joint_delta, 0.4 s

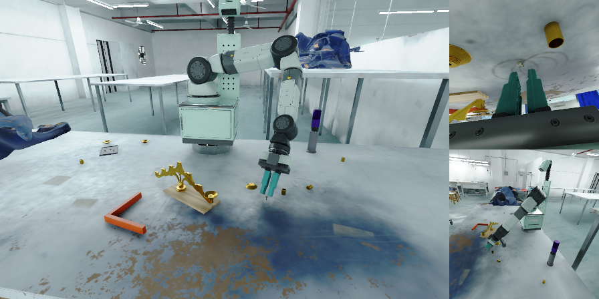R joints -81 75 -42 101 7 9 84, 430 273 30, 58 -24 -78, 38 93 0, 14. Camera 1032 231 401, -92 -14 -36, -15 99 0

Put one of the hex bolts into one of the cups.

R503509502494502497502500
